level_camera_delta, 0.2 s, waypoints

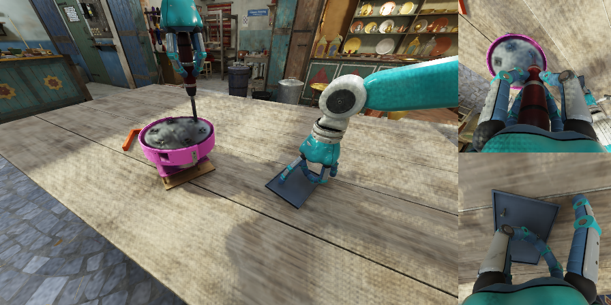R 212 300 291, 1 100 0, 17 0 -99, 0, tips 0 -5 111, 75 0 122, 0 6 111, -75 0 122. L -98 62 415, 1 100 0, 42 -1 91, 23, tips 0 18 122, 19 0 122, 0 -18 122, -16 0 122. Base. Head 7 37. Camera 322, 0 60 80, 100 0 0

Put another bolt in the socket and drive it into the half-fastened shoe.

R500493500500508500500t500507494i500500500m500490492r500500500 L500500500500500500485t501476484i465500475m506533476r530499480 B500500500 E499500
